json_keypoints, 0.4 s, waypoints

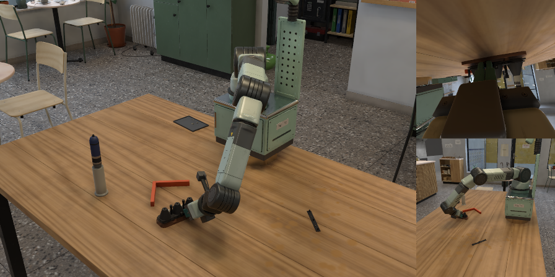R 479 119 28, -13 -76 -64, 99 -17 0, 6. Camera 1294 986 883, -65 -62 -45, -69 73 -1
{"arm": {"points": [494.3, 210.5, 104.9, 466.1, 121.4, 28.5, 491.7, 117.1, 28.5]}}

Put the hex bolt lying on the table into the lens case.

{"arm": {"points": [493.1, 201.9, 115.6, 468.8, 120.6, 30.1, 488.6, 117.3, 30.0]}}
